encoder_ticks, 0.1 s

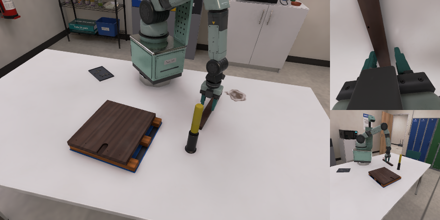R joints -97 54 2 113 -6 13 76, -65 391 35, -1 0 -100, 47 -88 -1, 47. Camera 597 930 684, -45 -62 -65, -83 55 5
949,2660,2074,3339,1979,2193,2913,47

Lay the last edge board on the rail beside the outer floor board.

937,2665,2068,3329,1979,2196,2916,42
